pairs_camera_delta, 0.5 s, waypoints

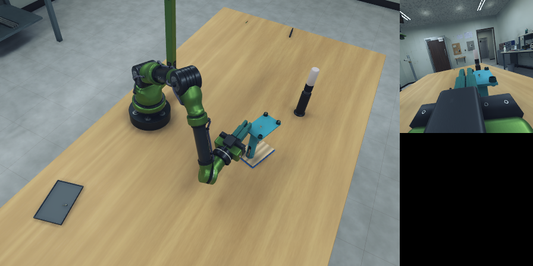R 160 -25 1117, 62 -72 32, 78 49 -39, 6. Camera 1724, 4 -68 -74

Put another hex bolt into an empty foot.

grip=+15
